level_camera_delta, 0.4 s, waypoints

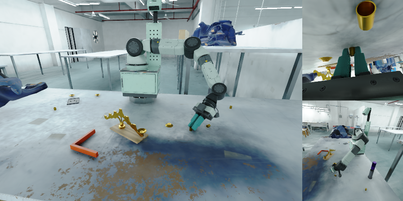R 205 381 625, -62 68 -38, 53 0 -85, 14. Camera 401, 0 36 93, 100 0 0

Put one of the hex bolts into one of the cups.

R500489499502500496497
